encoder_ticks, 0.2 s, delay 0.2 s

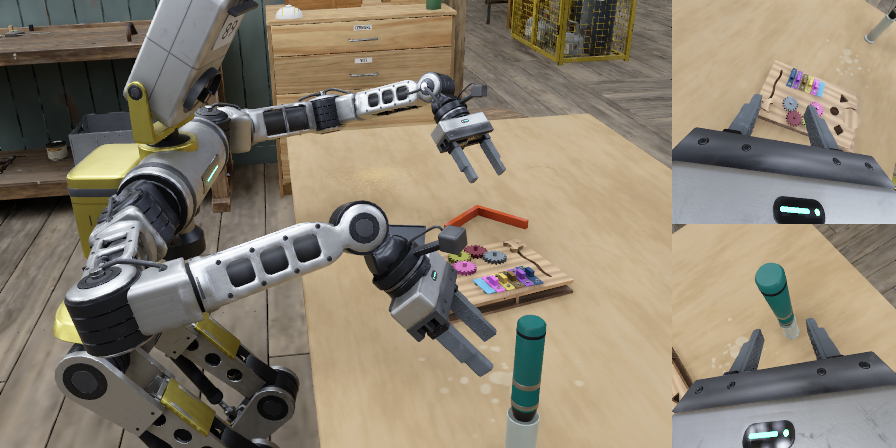R joints 119 76 -106 99 -107 63 -143, 544 -440 189, 70 -12 -70, -17 -99 0, 60. L joints 83 43 -64 78 -80 62 -24, 613 151 179, 45 -63 -63, -82 -58 0, 60. Torso joints 247. Base. Camera 447 -1137 691, -9 90 -43, 100 8 -4
3402,2916,840,3180,830,2763,421,60,2991,2540,1315,2939,1139,2758,1774,60,247,0,0,2048

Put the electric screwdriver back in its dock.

done
